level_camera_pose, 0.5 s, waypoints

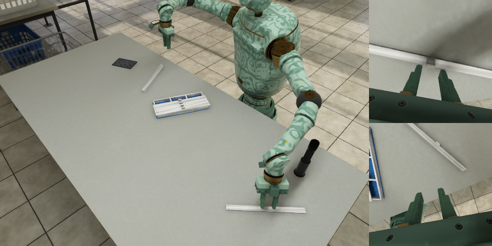R -110 739 1420, 0 100 0, -52 0 85, 30. L 315 927 493, -1 94 -34, 100 -1 -5, 34. Base. Camera 965, -1 70 72, 100 1 0
R472685605500600500448500585030 L579732373499594466600499495034 B500500500

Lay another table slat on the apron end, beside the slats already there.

L578736373499594466600500495034
